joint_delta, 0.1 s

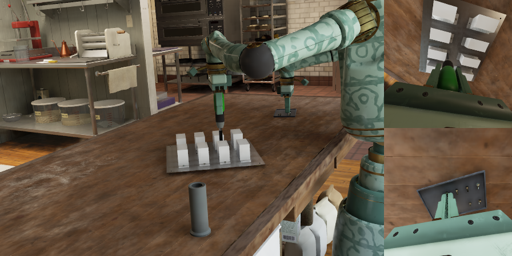R joints 54 55 -61 84 95 -94 41, 490 -386 15, 0 0 -100, -22 97 0, 3. L joints 73 56 -64 105 117 -120 -59, 480 302 169, 1 1 -100, 57 -82 0, 34. Torso joints 304. Base. Camera -202 1546 476, 52 -82 -25, -85 -52 -7

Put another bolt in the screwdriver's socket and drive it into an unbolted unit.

R500503500503501499501503 L494500500500494504495467 B500500500
